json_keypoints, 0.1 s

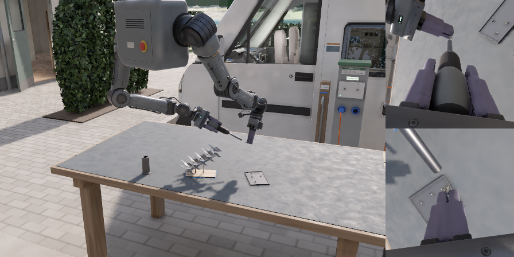R 501 -141 151, -38 -6 -92, 83 41 -37, 2. L 397 -3 223, 56 -70 -45, -67 -6 -74, 37. Base. Camera -932 -1284 820, 63 71 -31, 74 -67 -1
{"right": {"points": [546.3, -134.6, 261.3, 491.6, -145.8, 154.6, 509.8, -136.7, 146.5]}, "left": {"points": [329.6, 80.8, 276.8, 377.5, -4.3, 201.5, 416.0, -0.8, 243.8]}, "base": [0.0, 0.0, 0.000]}

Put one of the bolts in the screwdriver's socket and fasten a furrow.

{"right": {"points": [547.4, -132.7, 261.1, 493.0, -143.0, 154.1, 510.5, -135.8, 146.5]}, "left": {"points": [329.6, 81.0, 277.4, 390.0, -3.2, 216.1, 403.4, -1.9, 230.9]}, "base": [0.0, -0.1, 0.000]}
